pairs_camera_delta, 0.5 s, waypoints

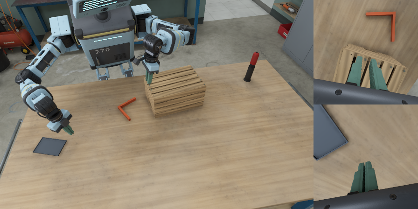R -455 145 1070, 25 67 70, 42 -73 54, 2. L -43 -130 1071, -12 73 68, -38 -66 64, 16. Base. Camera 931, -4 -68 -73

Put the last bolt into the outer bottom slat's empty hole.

R: position x=+149 y=-84 z=-12 rotation rx=-3.7 ry=+4.6 rz=-32.9 grip=-2 | L: position x=-38 y=+22 z=-25 rotation rx=-3.2 ry=-5.1 rz=+5.1
